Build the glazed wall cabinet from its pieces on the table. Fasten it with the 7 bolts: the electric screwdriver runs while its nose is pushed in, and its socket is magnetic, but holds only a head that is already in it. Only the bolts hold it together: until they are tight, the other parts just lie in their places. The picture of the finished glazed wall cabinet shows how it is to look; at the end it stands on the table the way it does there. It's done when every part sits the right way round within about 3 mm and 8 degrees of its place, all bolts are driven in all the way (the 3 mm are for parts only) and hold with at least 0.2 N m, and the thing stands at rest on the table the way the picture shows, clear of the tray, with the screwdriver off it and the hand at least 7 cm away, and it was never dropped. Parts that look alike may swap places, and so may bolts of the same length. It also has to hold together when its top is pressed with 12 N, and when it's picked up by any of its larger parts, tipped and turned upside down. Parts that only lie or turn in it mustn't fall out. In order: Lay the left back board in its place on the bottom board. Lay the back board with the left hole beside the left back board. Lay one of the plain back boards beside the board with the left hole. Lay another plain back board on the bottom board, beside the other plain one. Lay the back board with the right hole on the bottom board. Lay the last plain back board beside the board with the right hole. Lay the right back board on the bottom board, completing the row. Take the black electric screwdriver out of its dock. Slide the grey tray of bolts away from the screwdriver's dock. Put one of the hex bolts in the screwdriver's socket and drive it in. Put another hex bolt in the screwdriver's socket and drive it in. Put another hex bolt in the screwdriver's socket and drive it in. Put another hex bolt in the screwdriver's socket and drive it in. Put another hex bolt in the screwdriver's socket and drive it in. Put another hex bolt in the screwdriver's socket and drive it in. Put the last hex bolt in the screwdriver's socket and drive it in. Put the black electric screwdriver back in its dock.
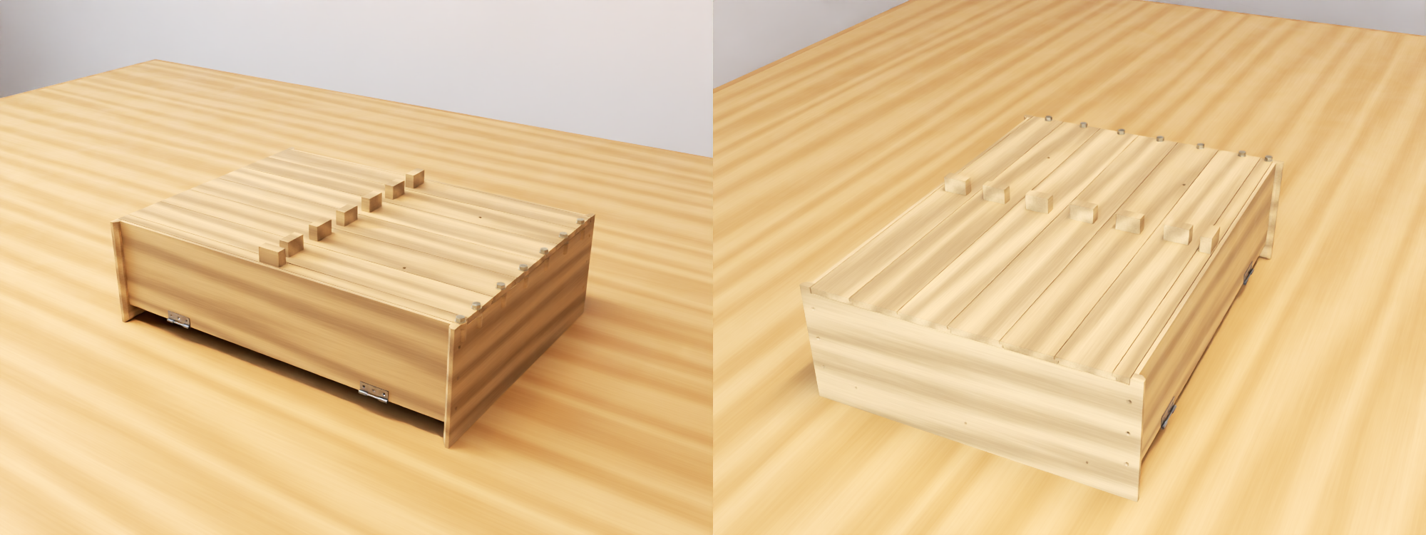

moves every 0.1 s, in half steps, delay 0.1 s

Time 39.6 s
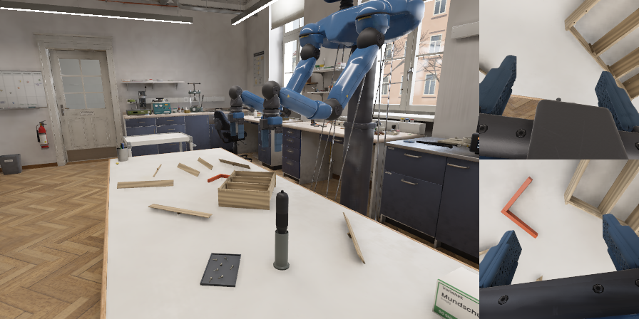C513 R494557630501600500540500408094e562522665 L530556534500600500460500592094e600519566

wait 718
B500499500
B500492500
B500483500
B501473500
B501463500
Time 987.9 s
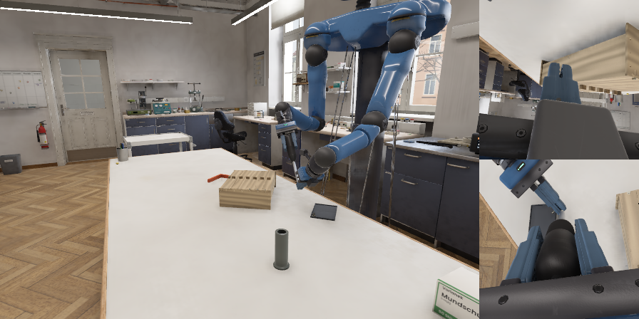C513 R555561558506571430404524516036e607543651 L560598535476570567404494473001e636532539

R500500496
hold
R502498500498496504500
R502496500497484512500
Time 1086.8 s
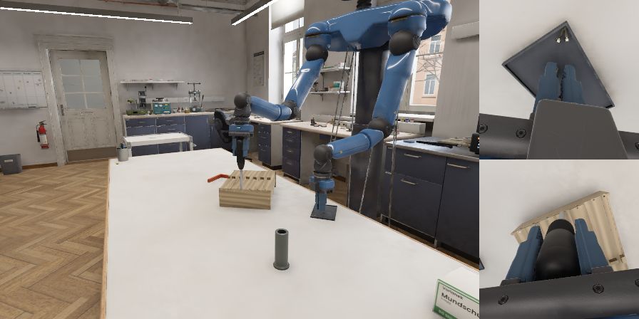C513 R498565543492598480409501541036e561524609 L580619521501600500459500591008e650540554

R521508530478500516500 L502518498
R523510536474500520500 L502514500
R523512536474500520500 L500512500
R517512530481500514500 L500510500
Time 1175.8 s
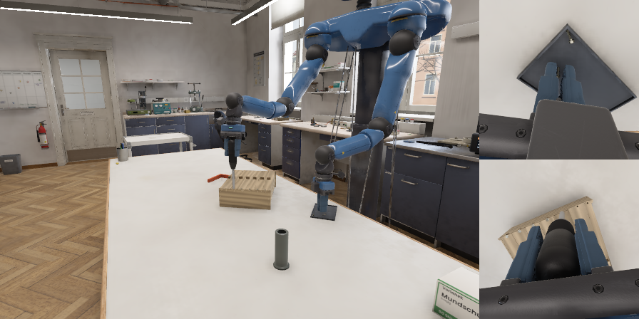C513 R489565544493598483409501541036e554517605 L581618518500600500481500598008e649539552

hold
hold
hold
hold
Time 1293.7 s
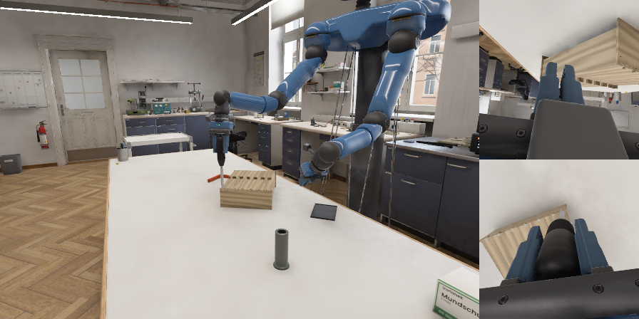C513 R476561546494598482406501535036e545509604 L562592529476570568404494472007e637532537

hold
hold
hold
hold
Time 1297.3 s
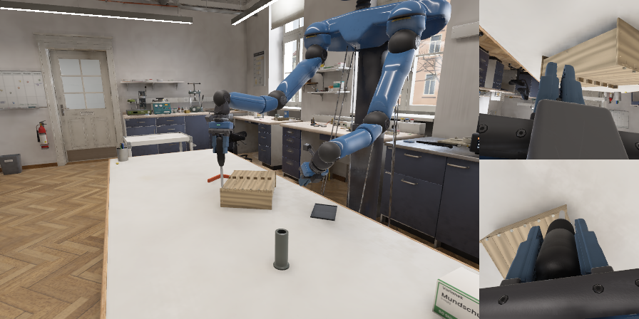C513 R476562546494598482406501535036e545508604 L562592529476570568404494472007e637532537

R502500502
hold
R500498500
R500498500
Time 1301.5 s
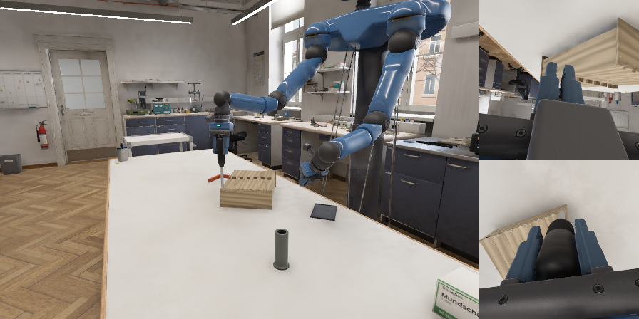C513 R476562546494598482406501535036e545508604 L562592529476570568404494472007e637532537

hold
R502498500
hold
hold
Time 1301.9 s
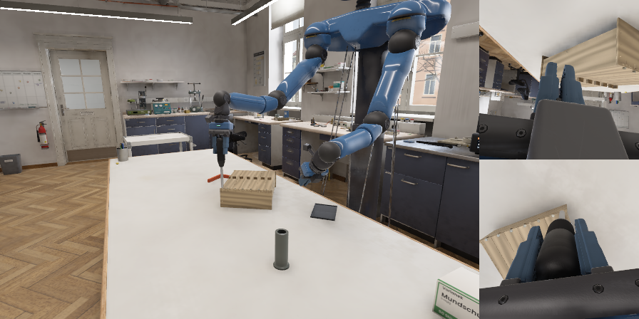C513 R476562546494598482406501535036e545508604 L562592529476570568404494472007e637532537

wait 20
R502502500
R502508500
R500514500
R500516500
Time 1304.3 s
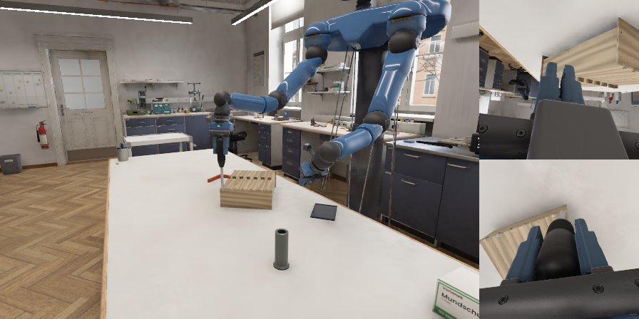C513 R477563546494598482406500535036e545508604 L562592529476570568404494472007e637532537

R500516500500502500500
hold
R500516500
hold
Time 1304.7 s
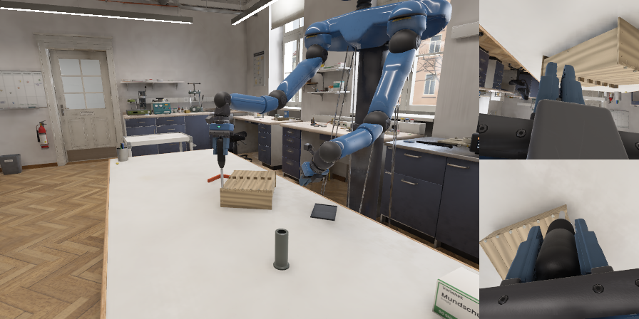C513 R477563546494598482407500536036e545508604 L562592529476570568404494472007e637532537

R500518500
hold
hold
hold
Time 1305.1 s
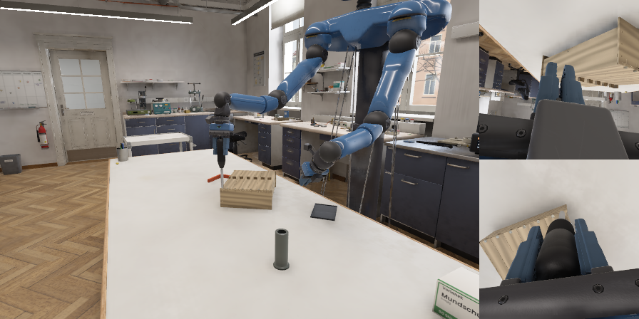C513 R477564546494598482407500536036e545508604 L562592529476570567404494472007e637532537

R500518500500502500500
R500520500
hold
hold
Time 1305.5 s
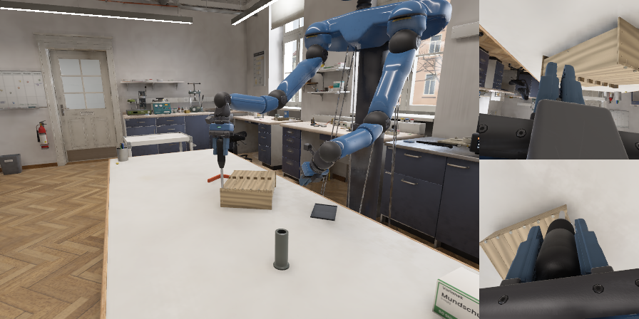C513 R477564546493598483407500537036e545508604 L562591529476570567404494472007e637532537

hold
hold
hold
hold
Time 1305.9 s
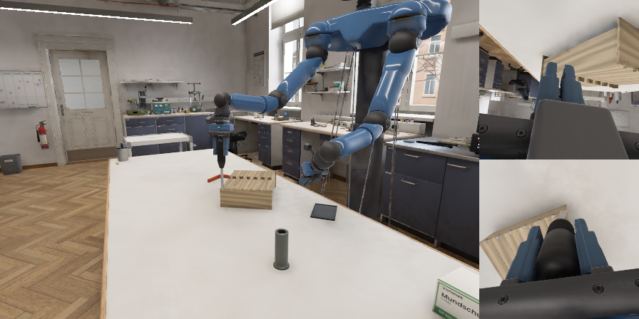C513 R477564546493598483407500537036e545508604 L562592529476570567404494472007e637532537

R500518502498502500500
R500520502
hold
hold
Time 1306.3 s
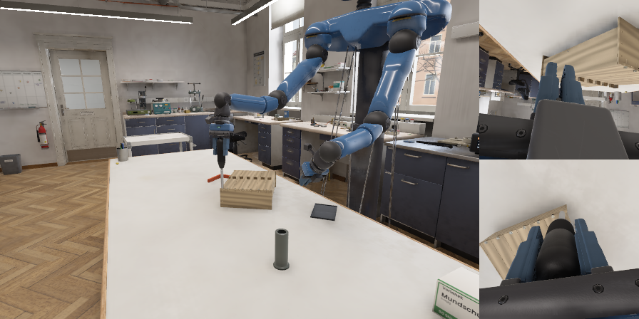C513 R477564546493598482407500537036e545508604 L562591529476570567404494472007e637532537

R500518500
hold
R500518500
R500520500500502500500
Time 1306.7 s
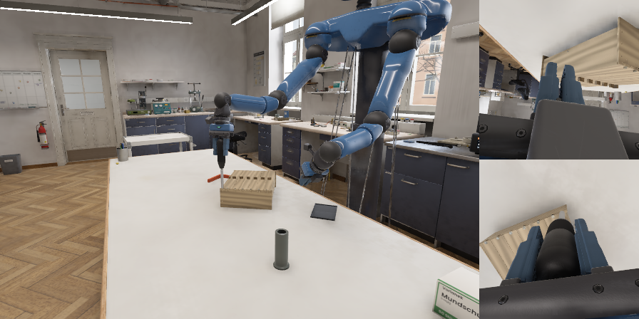C513 R477564546493598482407500537036e545508604 L562592529476570568404494472007e637532537

R500518500
hold
R500518500
hold
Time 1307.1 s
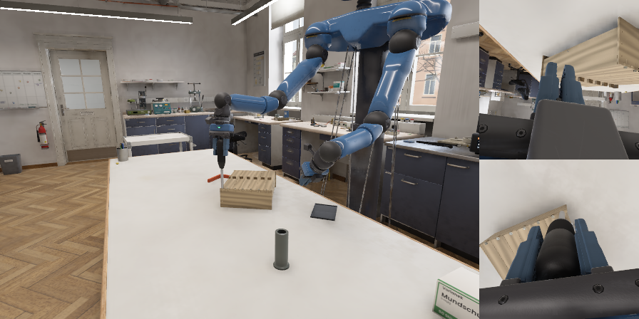C513 R477564546493598482408500538036e545508604 L562592529476570567404494472007e637532537

R500520500
hold
hold
hold
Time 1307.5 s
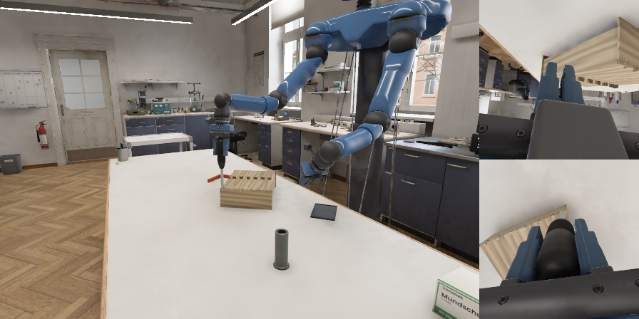C513 R477564546493598482408500538036e545508604 L562591529476570567404494472007e637532537

R500518500500502500500
hold
R500520500
hold
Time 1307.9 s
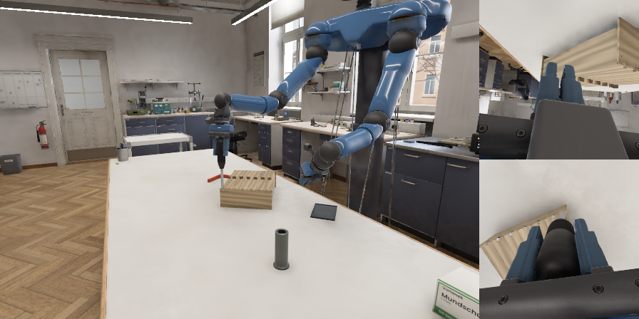C513 R477564546493598483408500539036e545508604 L562591529476570568404494472007e637532537

hold
hold
hold
hold
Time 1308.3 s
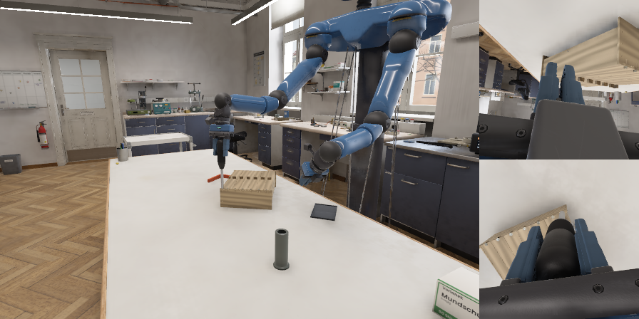C513 R477565546493598483408500539036e545508604 L562591529476570567404494472007e637532537

R500518500500502500500
hold
hold
R500518502
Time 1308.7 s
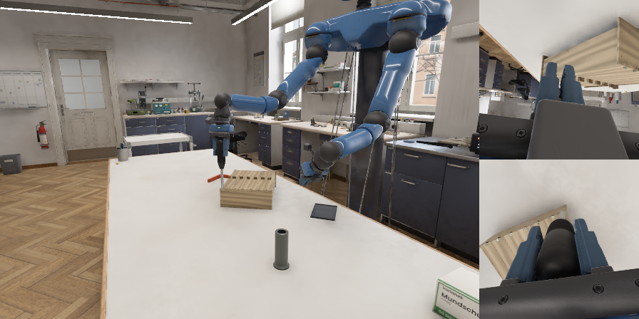C513 R477565546493598483408500540036e545508604 L562592529476570568404494472007e637532537

hold
R500520502
hold
R500520502500502500500
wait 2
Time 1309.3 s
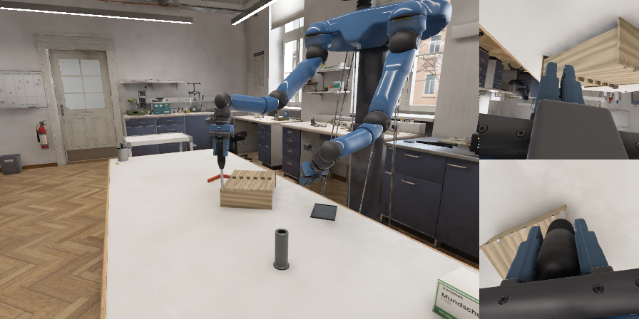C513 R477565546493598483409500541036e545508604 L562591529476570567404494472007e637532537

hold
hold
hold
hold
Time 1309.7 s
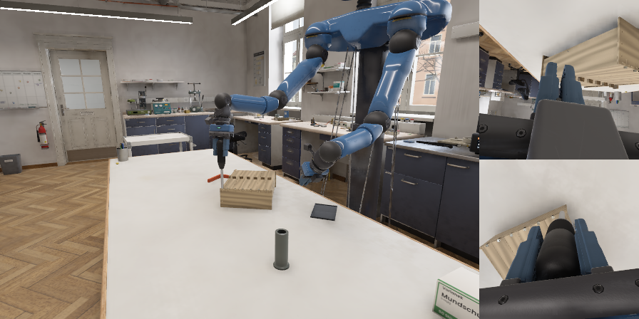C513 R477565546493598483409500541036e545508604 L562591529476570567404494472007e637532537

hold
hold
hold
hold
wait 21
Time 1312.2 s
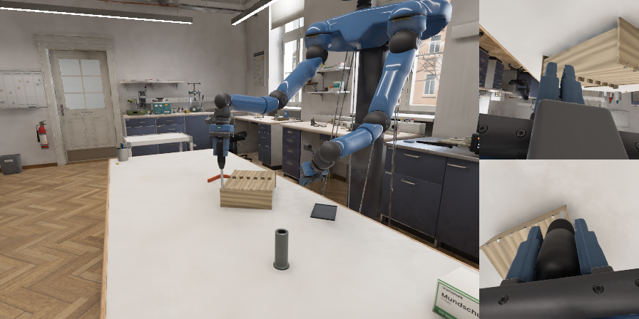C513 R477565546493598483409500541036e545508604 L562591529476570567404494472007e637532537

hold
hold
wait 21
R504514498502500502500 L498490498494502503500
R511508493507500507500 L503474494487504511500
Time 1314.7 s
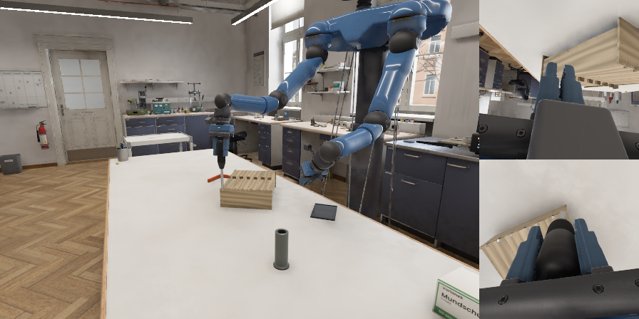C513 R477565546492598483409499541036e545509604 L562591529476571566404492473007e638532538

R518506484515500511500 L507450491476506518500
R524508476521500516500 L511426485467508525500
R529512471522500520500 L514414481463510529500
R527518470524500520500 L514412477461510530500
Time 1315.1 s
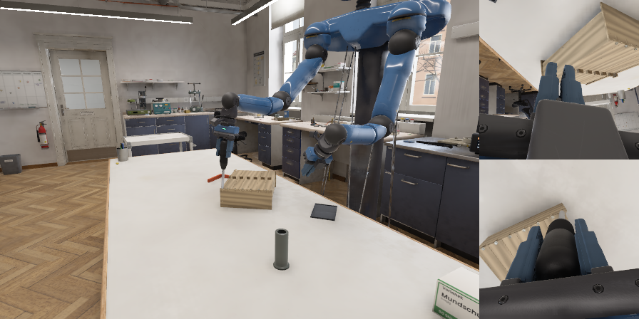C513 R481565541480598497410482539036e551509598 L565576526466579551406470483007e648538545

R523518474521500516500 L514412477459510530500
R516514483513500509500 L514414477459512528500
R509504493506500505500 L514412479461512528500
R502492500502500500500 L514408479461510530500
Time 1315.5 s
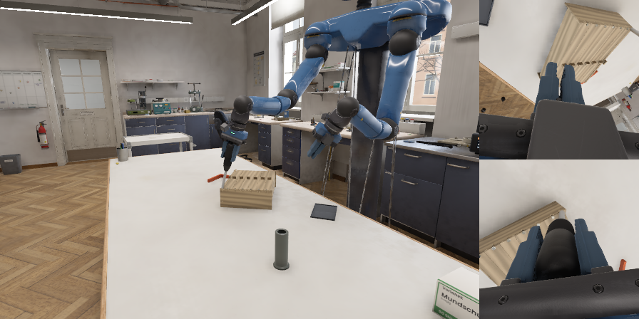C513 R485566536470595509412469537036e555507592 L568556521450582529415447503007e654540550

R500480504 L514408479461510530500
R500462502500500500500 L512410481461512530500
R505442492494500501500 L512424483467510525500
R514426481484498502500 L511446487476506518500
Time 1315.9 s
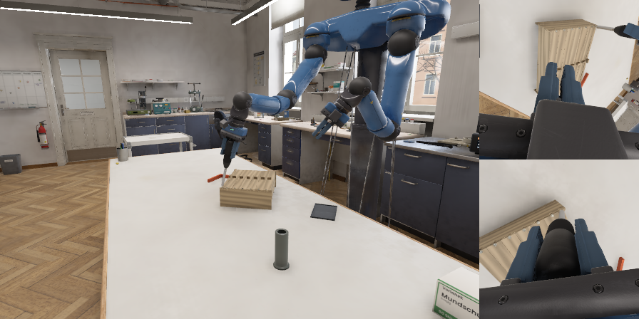C513 R485559536471596506412471537036e555508592 L570538517435575511429434526007e658541552

R519420472478498502500 L509470493487504511500
R519416466476498502500 L502488498
R518418463476498500500
R515422465476498500500
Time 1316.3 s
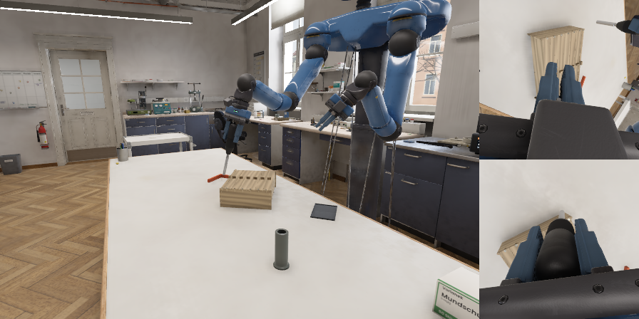C513 R489542529470595489412477541036e556510593 L571534516431572508433433531007e659541552

R513434469480498500500
R512454479486500501500
R507472489490500501500
R504488496 L502500502498500500500
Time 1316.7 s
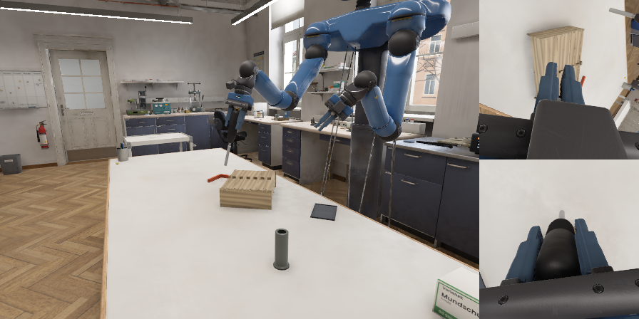C513 R491531524470593477411482543036e556509593 L571534516432572508433433531007e659541552

hold
hold
hold
L502498500
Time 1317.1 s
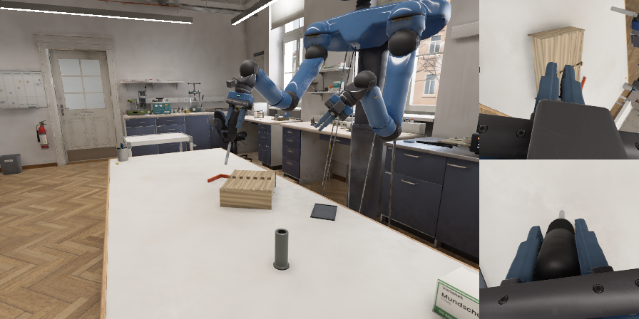C513 R491531524470593477411482543036e556510593 L571534516432573508433433531007e659541552

B500501500
B502508498
B505520495
B508533493
